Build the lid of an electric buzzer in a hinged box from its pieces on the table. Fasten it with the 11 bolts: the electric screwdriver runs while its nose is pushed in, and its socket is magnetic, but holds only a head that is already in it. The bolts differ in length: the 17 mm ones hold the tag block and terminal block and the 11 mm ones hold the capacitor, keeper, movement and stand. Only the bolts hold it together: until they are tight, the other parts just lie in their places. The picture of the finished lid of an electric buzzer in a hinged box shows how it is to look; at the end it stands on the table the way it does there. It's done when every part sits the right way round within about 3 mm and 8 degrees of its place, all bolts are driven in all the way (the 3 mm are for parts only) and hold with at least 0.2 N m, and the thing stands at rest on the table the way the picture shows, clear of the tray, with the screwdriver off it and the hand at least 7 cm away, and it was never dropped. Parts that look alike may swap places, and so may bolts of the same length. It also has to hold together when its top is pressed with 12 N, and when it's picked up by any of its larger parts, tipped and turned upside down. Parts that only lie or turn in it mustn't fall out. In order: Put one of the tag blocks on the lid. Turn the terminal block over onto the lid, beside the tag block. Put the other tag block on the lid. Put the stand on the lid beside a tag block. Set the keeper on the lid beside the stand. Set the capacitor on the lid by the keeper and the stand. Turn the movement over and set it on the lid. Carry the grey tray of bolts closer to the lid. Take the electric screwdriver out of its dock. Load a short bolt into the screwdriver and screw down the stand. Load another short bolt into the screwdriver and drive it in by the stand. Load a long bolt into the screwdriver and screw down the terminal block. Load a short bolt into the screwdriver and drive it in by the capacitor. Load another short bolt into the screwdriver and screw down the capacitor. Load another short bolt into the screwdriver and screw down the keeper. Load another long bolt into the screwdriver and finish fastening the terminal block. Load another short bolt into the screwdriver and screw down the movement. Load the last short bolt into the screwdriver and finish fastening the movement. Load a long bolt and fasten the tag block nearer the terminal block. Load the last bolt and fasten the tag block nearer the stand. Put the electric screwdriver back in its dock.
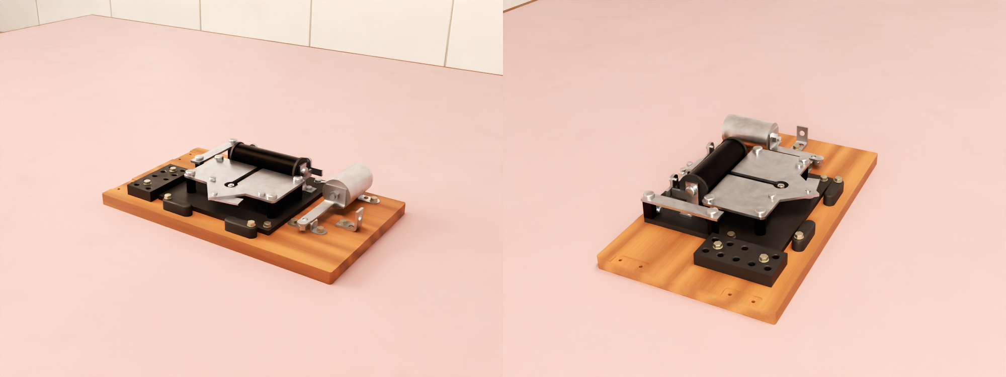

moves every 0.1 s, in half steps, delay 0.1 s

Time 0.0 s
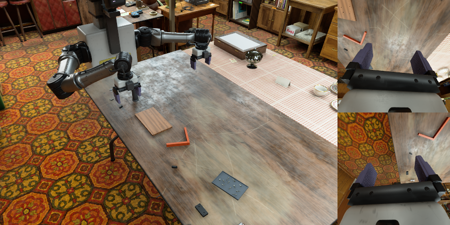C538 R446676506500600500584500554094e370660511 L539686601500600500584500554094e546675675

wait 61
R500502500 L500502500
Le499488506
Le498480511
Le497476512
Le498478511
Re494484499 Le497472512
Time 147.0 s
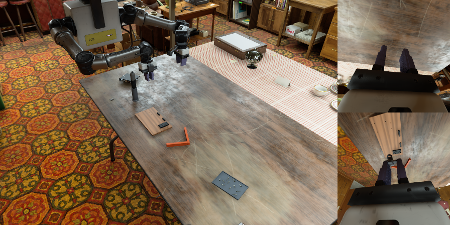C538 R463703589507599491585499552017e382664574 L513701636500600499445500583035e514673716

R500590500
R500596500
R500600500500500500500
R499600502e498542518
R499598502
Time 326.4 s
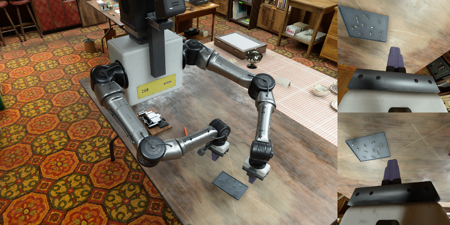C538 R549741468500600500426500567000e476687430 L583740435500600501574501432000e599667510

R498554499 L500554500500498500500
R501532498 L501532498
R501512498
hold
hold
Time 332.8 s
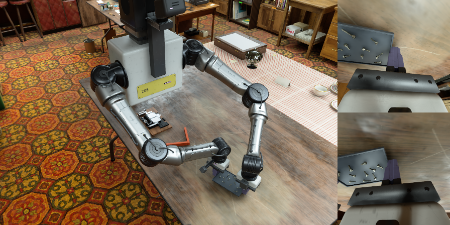C538 R551763466498600502424497565000e477696438 L580761439502600499576498435000e596678511

R465476492496470495500e472480462 L459488547504472505500
R463486491496470495500 L455498550503468507500
R466488491498468496500 L455500550503468507500e515500526
R468490492499468494500 L452498548503468507500
R469492493499468494500 L450498547501470506500
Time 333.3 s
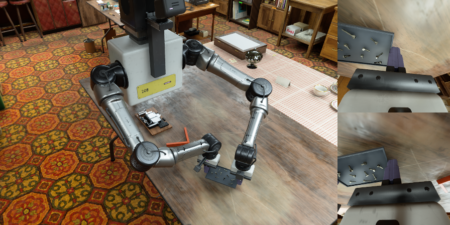C538 R538758466497600501410497543000e469692429 L574757449502600499590498457000e601676518

R471490494497468493500 L447500547501470506500
R474490496499468494500 L447500547501470506500
R476490497500468493500 L446498546501468506500
R478490498500470493500 L448498543500470507500
R485490498500476493500 L451498533500478507500
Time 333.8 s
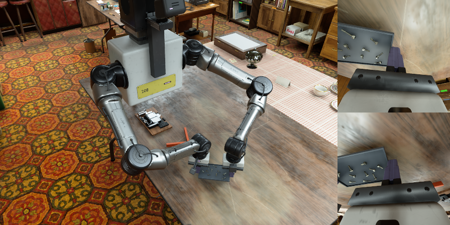C538 R527759467497600500401497515000e461691423 L566757460503600500599497485000e603678525

R495490497500482493500 L459496524500484507500
R507490497 L469496512
L476496504500498507500
hold
L480496497
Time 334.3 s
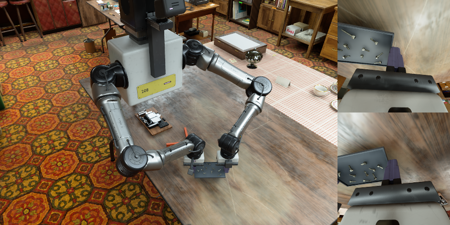C538 R522759467497600500400497502000e458689421 L562758465503600500600497499000e604680528

hold
B499500501
B495500507
B486500517
B476500529
B466500541
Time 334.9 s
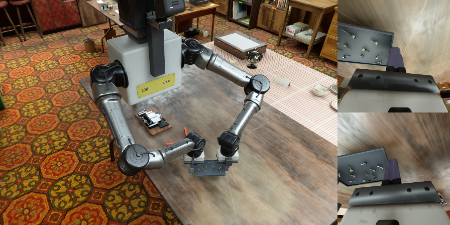C538 R522758471497600500400497499000e459689423 L562757471503600500600497502000e603680533

B458501551
B450504560
B442507568
B436510574
B434514578
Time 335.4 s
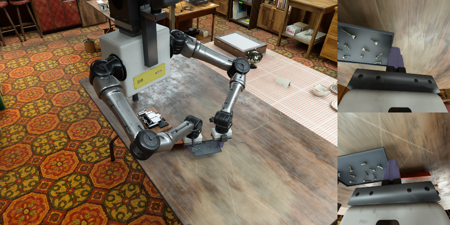C538 R521759506497600499402497478000e469689443 L560757514503600501597497523000e589680578

B433518580
B433522581
B435526581
B439529578
B445530573
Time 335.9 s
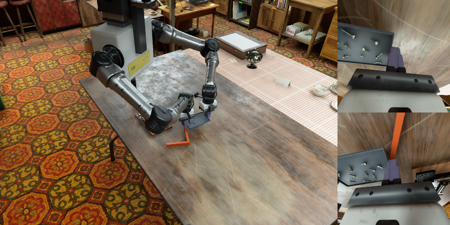C538 R514759559497600499413497451000e481689483 L549758578502600501587497550000e557680647

R516490505502500495500 B452530566
B460528559
B467525550
B475521540
B483515528
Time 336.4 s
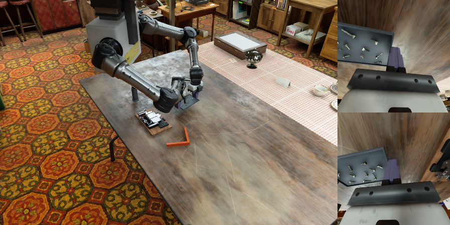C538 R504759600497600498426497433000e489689521 L534758626502600502574497568000e525680697

B491509516
hold
hold
hold
hold
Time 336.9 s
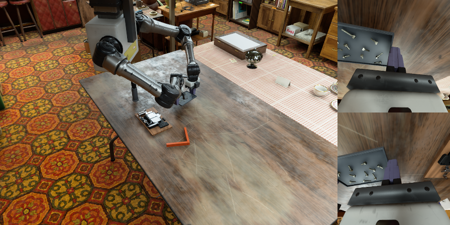C538 R503759607498600497428496430000e491689530 L532758634502600502571498570000e517680709

hold
hold
hold
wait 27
R515498511 L486506485
R515514511 L487520487
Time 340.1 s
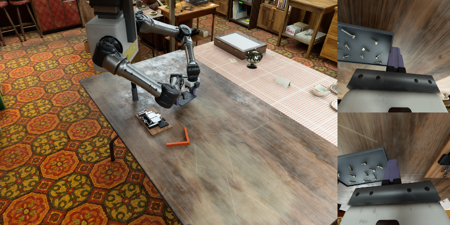C538 R502759607498600497428497430000e491689530 L532758635502600502571497571000e517680708

R513526511 L486532485
R513530513 L486538485
R513522511 L488532484
R515512513 L488522484
R515502513 L488512484
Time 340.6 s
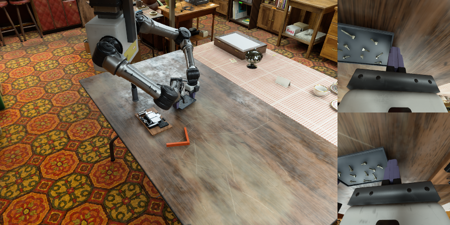C538 R502767607498600497428496430000e489693531 L531766635502600502571498571000e515684706

R515500513 L488508484
R513498511 L488504484
hold
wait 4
R510492508 L491500488
R505492503 L496498493
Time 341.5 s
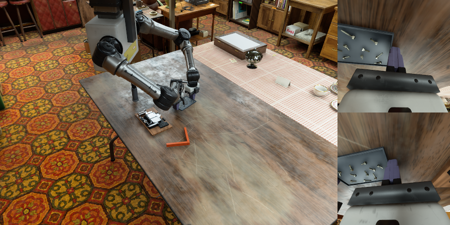C538 R503769607498600498429497430000e488694532 L531768635501600502571498571000e515686706

R500492498 L502498498
R497492495 L506498501
R494492491 L510496506
R490496490 L512496509
hold
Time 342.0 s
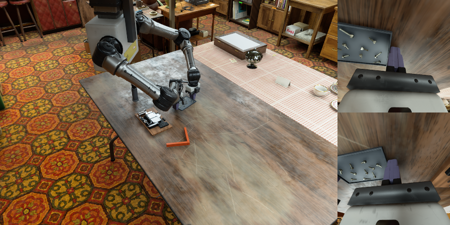C538 R502767606500600499428499430000e488694530 L532768635500600500571500570000e515685707

R498500498
hold
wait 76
L500494500
L500476500
L502450502
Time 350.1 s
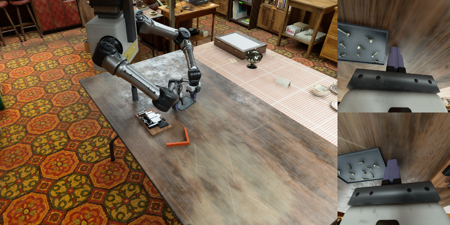C538 R501767605500600499428500430000e487694529 L533768636500600500571500570000e515685707

L503426505e509458523
L505410511
L511406520
L517408529
L523410536
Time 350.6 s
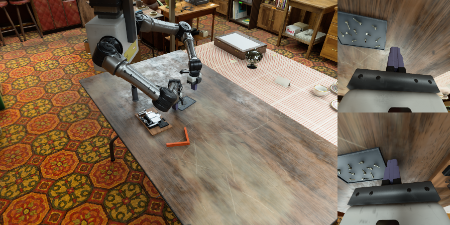C538 R501767605500600499428500430000e487694528 L535748638500600500571500570000e516675714

L525412537e494444538
L525412539
L525412537
L523410538
L523412538
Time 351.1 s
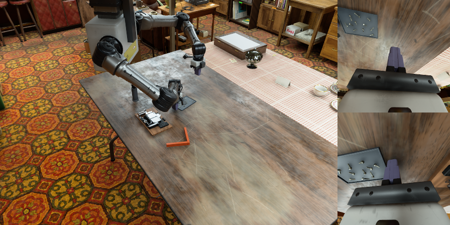C538 R501767605500600499428500430000e487694528 L541725648500600500571500570000e514661724

L523412536
L520418534
L516434527
L510456518e494474510
L506478509
